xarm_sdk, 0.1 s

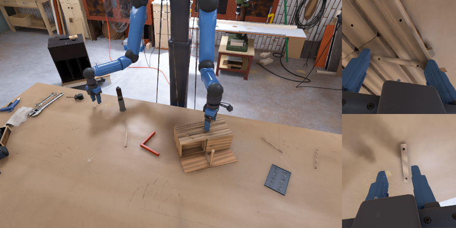R 433 -468 53, -2 -7 -100, -19 -98 7, 40. L 545 345 140, 1 1 -100, -97 24 -1, 90. Base. Camera 1397 368 948, -72 -21 -67, -27 96 -1
right.set_servo_cartesian([432.6, -468.4, 53.2, 176.1, 0.2, -10.7])
right.set_gripper_position(360)
left.set_servo_cartesian([545.0, 345.3, 139.9, -179.6, 0.5, -103.8])
left.set_gripper_position(812)
base.move(0.0, 0.0, 0.0)

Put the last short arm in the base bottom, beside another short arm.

right.set_servo_cartesian([431.3, -471.0, 47.2, 176.1, 0.2, -12.0])
right.set_gripper_position(89)
left.set_servo_cartesian([544.7, 344.9, 155.2, -179.5, 0.4, -103.8])
